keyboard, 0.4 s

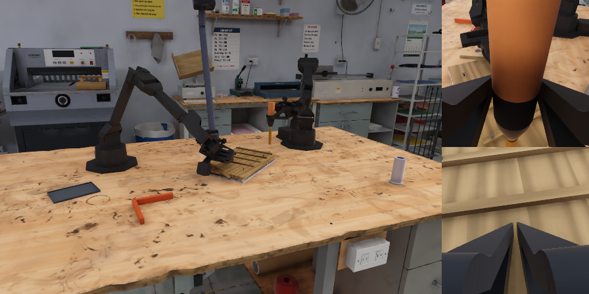R 30 434 1218, 45 67 60, 80 0 -60, 3. L 218 276 1360, -85 30 -43, -46 0 89, 30. Camera 1230, 0 29 96, 100 -1 0

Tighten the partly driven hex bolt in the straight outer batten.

L> x10
